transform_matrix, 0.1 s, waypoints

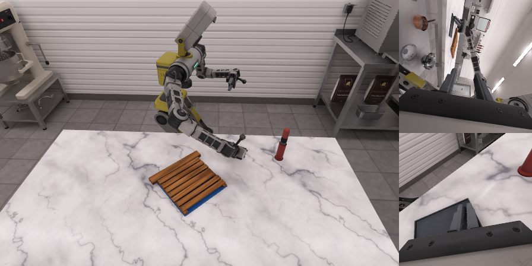R 498 -328 22, 27 75 -61, 94 -34 0, 8. L 309 142 140, 0 -100 1, 0 1 100, 40. Base. Camera 585 -1324 987, -25 72 -65, 95 31 -1
right matrix: 0.206 0.940 0.271 0.498 0.569 -0.341 0.748 -0.328 0.796 0.000 -0.606 0.022; gripper: 0.008
left matrix: 1.000 -0.003 -0.002 0.309 -0.002 0.009 -1.000 0.142 0.003 1.000 0.009 0.140; gripper: 0.040
base: 0.000 0.000 0.000

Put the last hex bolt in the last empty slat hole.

right matrix: 0.255 0.904 0.344 0.494 0.543 -0.429 0.723 -0.328 0.800 0.003 -0.599 0.022; gripper: 0.009
left matrix: 1.000 -0.002 -0.002 0.310 -0.002 0.009 -1.000 0.142 0.002 1.000 0.009 0.140
base: 0.000 0.000 -0.001
